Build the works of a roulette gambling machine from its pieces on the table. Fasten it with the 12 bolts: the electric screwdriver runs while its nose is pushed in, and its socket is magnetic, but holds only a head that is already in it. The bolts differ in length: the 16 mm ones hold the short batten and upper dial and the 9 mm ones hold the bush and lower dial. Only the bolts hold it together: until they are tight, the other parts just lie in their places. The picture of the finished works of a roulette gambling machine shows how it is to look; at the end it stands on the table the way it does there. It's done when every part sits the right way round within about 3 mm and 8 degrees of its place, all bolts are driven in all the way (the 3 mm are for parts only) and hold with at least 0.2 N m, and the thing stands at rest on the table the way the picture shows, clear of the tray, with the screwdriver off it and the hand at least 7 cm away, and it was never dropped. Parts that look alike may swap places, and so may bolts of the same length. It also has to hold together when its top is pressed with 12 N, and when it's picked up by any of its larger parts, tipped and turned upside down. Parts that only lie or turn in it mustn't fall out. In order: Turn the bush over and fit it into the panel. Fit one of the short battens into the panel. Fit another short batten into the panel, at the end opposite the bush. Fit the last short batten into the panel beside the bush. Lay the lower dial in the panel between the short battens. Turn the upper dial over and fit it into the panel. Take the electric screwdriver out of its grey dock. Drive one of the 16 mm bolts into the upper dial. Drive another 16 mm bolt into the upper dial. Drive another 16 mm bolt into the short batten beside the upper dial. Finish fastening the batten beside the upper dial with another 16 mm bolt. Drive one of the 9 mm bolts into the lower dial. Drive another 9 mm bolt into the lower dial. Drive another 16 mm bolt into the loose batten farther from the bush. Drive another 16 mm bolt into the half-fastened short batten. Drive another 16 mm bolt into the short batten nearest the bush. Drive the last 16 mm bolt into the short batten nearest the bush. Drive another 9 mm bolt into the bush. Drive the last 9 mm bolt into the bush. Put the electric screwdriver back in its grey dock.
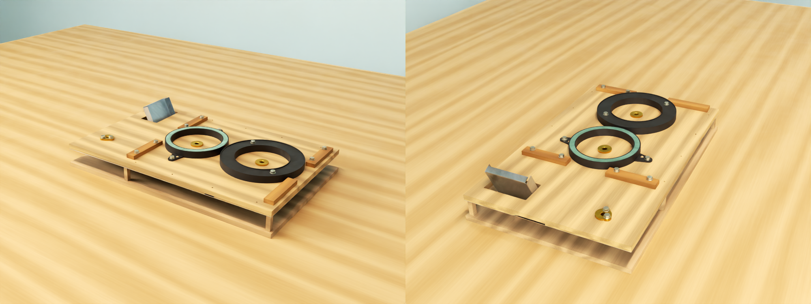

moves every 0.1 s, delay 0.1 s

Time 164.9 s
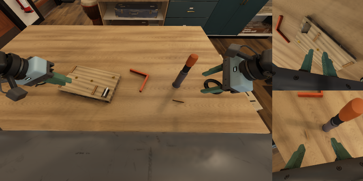C559 R569583308471591529527479594054e642530243 L430581308532590531408537489024e356543239

R485534495488499488500
R482539494486499486500e473489553
R483539493487499487500 Le500500500
R485535494489499488500e470499544
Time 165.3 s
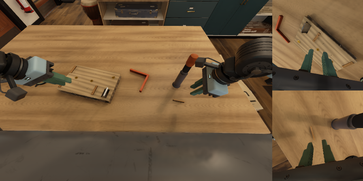C559 R562599305489599511523492597024e631526264 L430581308532590531408536489024e356543239

R489530496492499492500 Le500496499
R494527496495500495500e485510520
R497519499 Le500496499
R500517497499500499500e498510505
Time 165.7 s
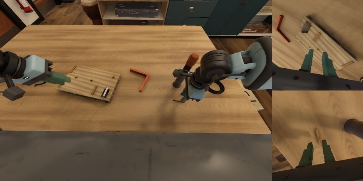C559 R558611303500600500522500598024e623528274 L430580308532590531408536489024e356543239

R500509501
R501510500
R500504501
hold
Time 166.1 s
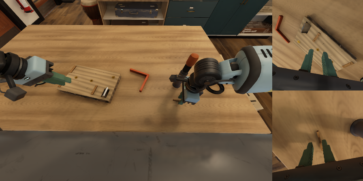C559 R558615303500600500522500598024e623530275 L430580308532590531408537489024e356542239

hold
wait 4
R500501501
R501502503
R501504504
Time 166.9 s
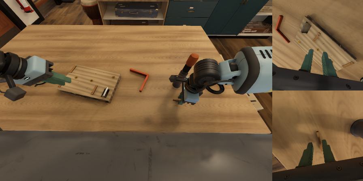C559 R558616303500600500522500598024e623530275 L430580308532590531408537489024e356542239

R501506504
R500507503
R499508501
R499506500
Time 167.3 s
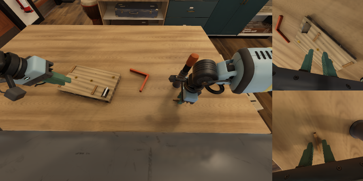C559 R558618305500600500522500598024e622532276 L430580308532590531408537489024e356542239

R500504499
hold
R500501500
R500500500500500500476
